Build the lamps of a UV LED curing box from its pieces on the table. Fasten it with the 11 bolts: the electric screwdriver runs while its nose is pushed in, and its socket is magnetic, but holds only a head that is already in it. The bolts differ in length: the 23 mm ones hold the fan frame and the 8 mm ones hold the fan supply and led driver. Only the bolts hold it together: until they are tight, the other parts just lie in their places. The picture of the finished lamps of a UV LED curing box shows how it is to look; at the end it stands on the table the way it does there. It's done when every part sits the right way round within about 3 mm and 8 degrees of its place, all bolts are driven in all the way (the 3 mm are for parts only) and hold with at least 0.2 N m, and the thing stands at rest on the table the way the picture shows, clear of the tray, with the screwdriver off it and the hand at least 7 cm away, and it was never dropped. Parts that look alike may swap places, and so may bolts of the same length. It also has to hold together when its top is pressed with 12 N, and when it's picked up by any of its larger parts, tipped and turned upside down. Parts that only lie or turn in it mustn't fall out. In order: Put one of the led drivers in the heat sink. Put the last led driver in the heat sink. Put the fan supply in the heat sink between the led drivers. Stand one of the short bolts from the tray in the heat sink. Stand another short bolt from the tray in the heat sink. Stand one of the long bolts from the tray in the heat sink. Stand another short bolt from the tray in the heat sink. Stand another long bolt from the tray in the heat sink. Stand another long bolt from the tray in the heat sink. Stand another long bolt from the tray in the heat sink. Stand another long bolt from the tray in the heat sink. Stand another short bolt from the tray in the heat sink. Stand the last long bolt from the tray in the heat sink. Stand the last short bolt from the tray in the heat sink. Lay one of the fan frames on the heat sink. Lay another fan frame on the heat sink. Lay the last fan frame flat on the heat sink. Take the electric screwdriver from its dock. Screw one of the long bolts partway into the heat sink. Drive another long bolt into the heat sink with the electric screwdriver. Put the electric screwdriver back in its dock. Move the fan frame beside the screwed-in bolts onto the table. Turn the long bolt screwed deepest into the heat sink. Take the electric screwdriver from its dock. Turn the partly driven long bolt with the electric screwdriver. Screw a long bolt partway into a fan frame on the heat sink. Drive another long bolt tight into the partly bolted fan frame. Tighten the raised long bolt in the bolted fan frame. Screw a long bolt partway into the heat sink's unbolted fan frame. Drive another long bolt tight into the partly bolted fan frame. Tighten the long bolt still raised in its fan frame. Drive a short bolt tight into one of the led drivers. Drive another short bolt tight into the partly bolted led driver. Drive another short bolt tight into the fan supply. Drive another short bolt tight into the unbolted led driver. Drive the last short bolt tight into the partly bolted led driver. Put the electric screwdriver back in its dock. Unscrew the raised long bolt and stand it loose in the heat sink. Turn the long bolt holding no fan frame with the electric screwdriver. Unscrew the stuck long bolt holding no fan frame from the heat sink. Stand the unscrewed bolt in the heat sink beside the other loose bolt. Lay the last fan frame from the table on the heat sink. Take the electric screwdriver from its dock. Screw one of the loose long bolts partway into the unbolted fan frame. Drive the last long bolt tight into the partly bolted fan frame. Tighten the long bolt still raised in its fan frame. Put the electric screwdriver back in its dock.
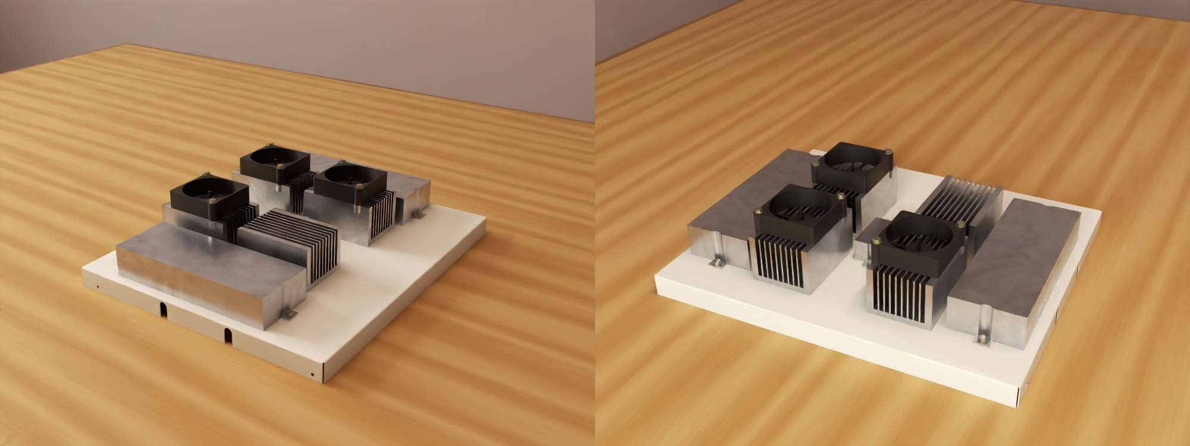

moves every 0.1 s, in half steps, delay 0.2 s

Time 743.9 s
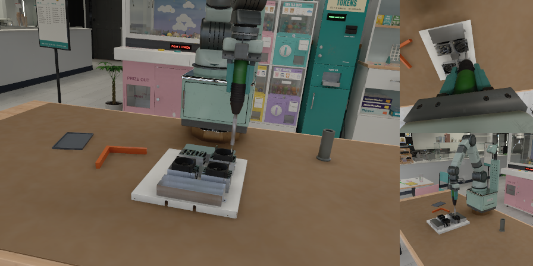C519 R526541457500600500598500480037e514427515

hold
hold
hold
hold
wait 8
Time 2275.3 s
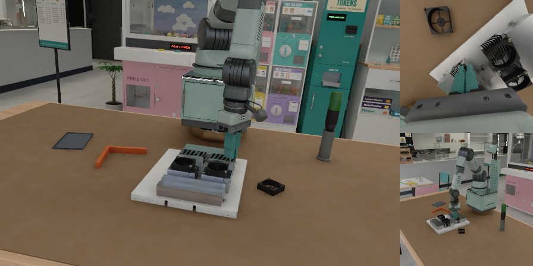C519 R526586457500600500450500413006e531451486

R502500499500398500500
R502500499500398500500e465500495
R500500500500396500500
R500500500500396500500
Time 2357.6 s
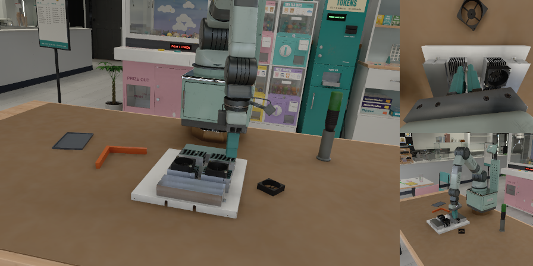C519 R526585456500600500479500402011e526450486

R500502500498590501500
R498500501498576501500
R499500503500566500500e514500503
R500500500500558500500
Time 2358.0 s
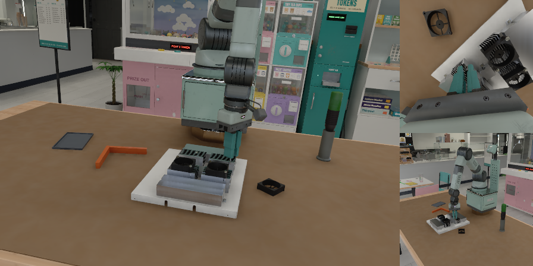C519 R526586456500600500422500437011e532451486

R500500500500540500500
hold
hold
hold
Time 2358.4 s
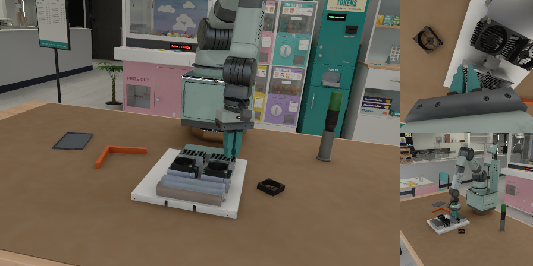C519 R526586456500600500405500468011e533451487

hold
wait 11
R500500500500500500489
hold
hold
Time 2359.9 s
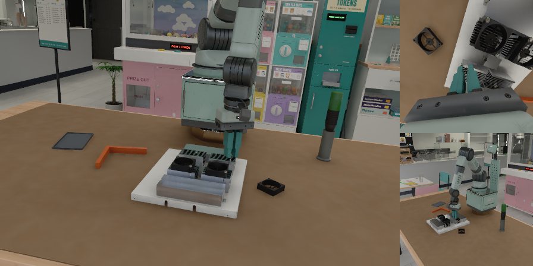C519 R526586456500600500405500468011e533451487

hold
R500500500500492500500
R500498500500480500500
R500498500500462500500
R500498500500446500500
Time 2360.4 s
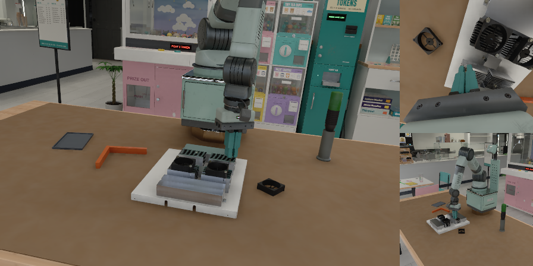C519 R526586456500600500407500464006e533451487

R500498500500428500500
R500498500500412500500
R500498500500402500500
R498498501500398500500
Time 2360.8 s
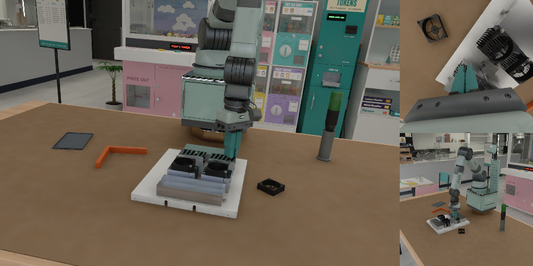C519 R526586457500600500430500428006e529451486

R498500501502398499500
R500500500502398499500
R500500500500396500500
R500500500500396500500e466502496
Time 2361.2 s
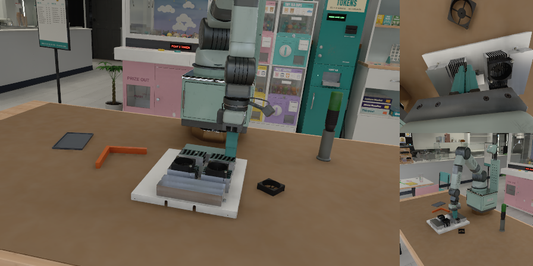C519 R526585457500600500496500400006e523450486

R500500500500398500500
R500500500500398500500
R501500502500398500500
R500500500500398500500
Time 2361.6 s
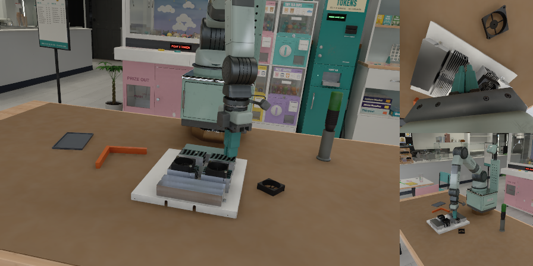C519 R526585457500600500564500423006e516450485

R500500500500398500500
R500500500500398500500
R500500500500396500500e456510496
R502500499500398500500
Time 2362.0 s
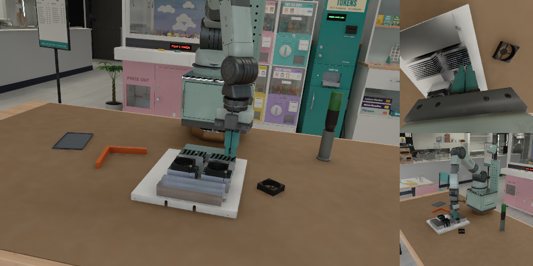C519 R526585457500600500599500488006e510451484

R499500498500398500500
R500500500500398500500
R498500501500398500500
R500500500500398500500
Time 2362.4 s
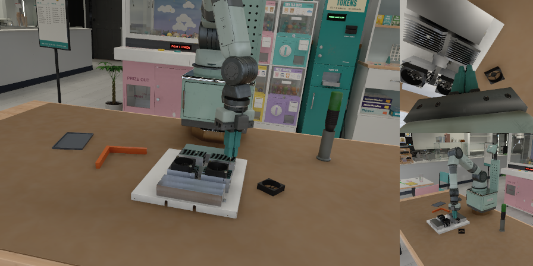C519 R526585456500600500582500557006e501453483

R500500500500398500500
R500500500500396500500
R500500500500396500500
R500500500500398500500e460522498
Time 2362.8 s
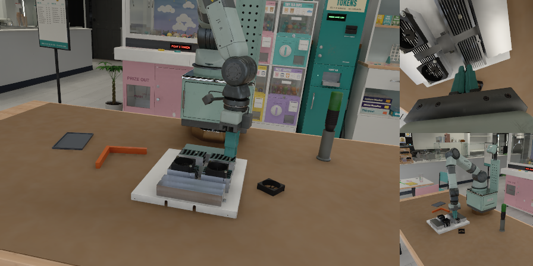C519 R526585457500600500522500597006e493456483

R499500498500398500500
R500502500500396500500
R502502499500396500500
R501502502500396500500
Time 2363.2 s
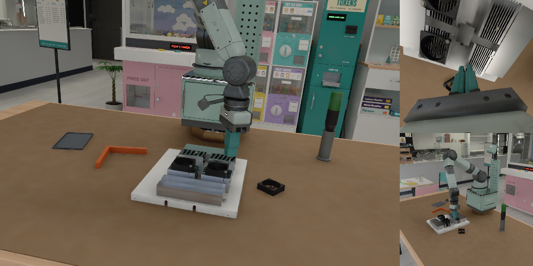C519 R526585456499600500451499587006e486461483

R500500500500398500500e470520501
R500500500500396500500
R500500500500404500500
R500500500500418500500
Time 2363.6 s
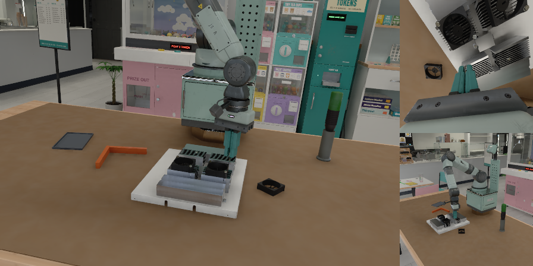C519 R526585457499600500405499531006e480465483

R498500501500430500500
R500500500500436500500
R500500500500452500500e484512501
R500500500500476500500
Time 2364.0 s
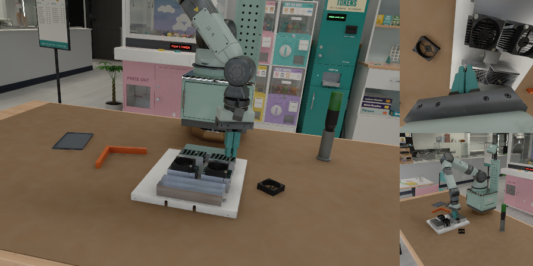C519 R526585457499600500403499474006e477467483

hold
hold
hold
hold
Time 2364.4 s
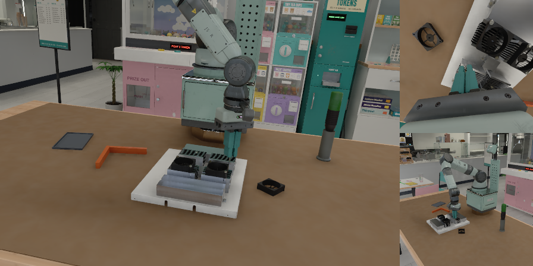C519 R526585457499600500409499459006e476468483

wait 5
R500498500
R500496500
R500496500
hold
hold
hold
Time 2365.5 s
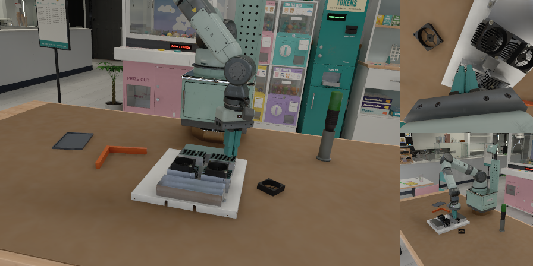C519 R526585457499600500409499459006e476467483

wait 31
R500498500
R497484499500506500500
R494470502500514500500
R479468505500536500500
R465474509502560499500
R457482512502574499500
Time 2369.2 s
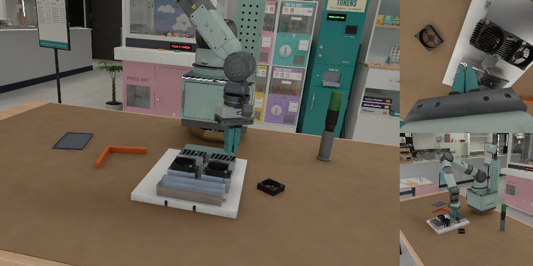C519 R525581457499600500406499465006e475463486

R460490513500576500500
R460494513500578500500
R459496514500578500500e496476522
R460496513500574500500
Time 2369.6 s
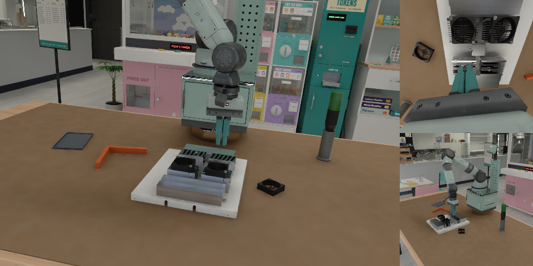C519 R517578459499600500402499517006e474456492

R462498516500574500500
R461500517501576502500
R461500517501576502500
R464502518500576500500
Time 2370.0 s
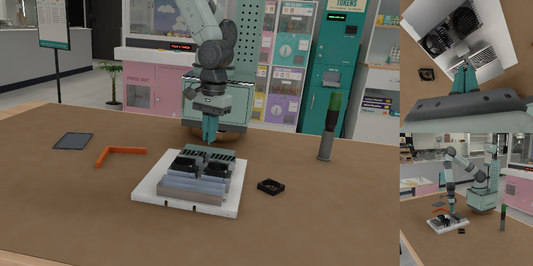C519 R508577462500600500425500566006e474452496

R466506521500576500500e505484514
R466510521500576500500
R466512521500576500500
R472518516500562500500
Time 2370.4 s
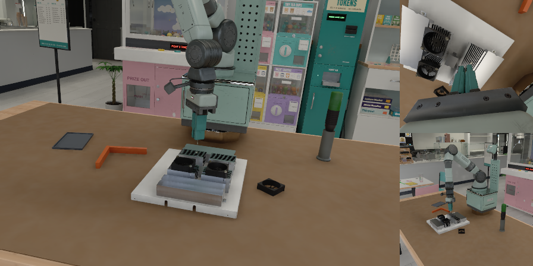C519 R501578466500600500470500595006e475448499

R482524512501542502500
R490522507501522502500
R497514502
R499506498500502500500
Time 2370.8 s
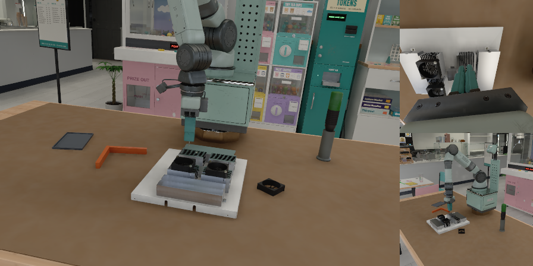C519 R496582469500600501509499600006e478449496

R500506500
R500506500
hold
R500502500
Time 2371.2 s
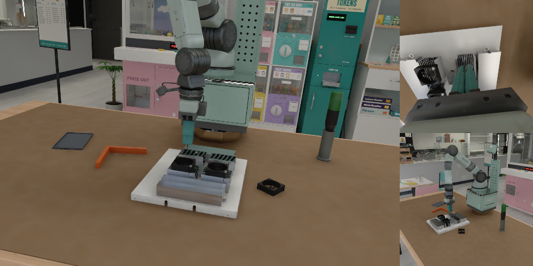C519 R496584469500600501511499599006e478450495

R500502500
hold
hold
hold
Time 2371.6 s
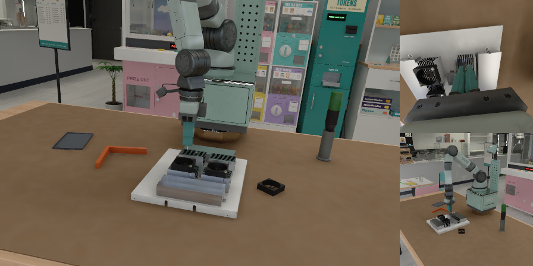C519 R496584469499600501511499599006e479450495

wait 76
R501502497
R501504497
R499504498
R499504498
hold
hold
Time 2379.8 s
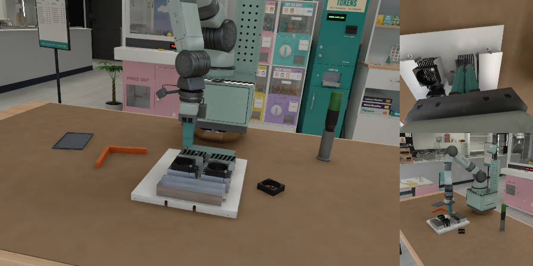C519 R495585469499600501511499599006e479451494

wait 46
R501498502
hold
hold
hold
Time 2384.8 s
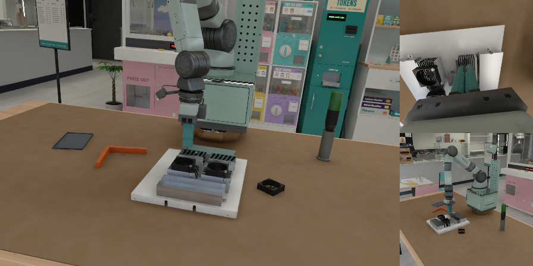C519 R496585469499600501511499599006e479450494

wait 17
R500502500
R500506500
R500508500
R500508500
R500508500
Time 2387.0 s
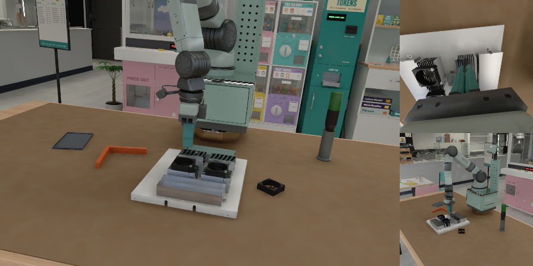C519 R496586469499600501511499599006e479451494

R500508500
R500508500
R500508500
R500508500
